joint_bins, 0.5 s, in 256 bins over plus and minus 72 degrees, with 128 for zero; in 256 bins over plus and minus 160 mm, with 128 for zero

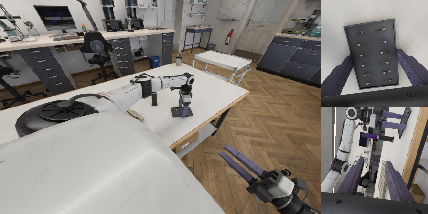R joints 53 32 -86 81 -5 41 -31, 450 82 900, 0 100 0, 0 0 -100, 46. L joints 67 42 -71 45 75 -81 -29, 573 445 772, 0 0 -100, 51 86 0, 96. Torso joints 348. Base. Head 55 42. Camera 118 68 1324, 43 61 -67, 82 -57 0

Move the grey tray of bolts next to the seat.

128 128 128 128 128 128 128 92 129 129 128 130 128 126 129 171 128 128 128 128 128 128
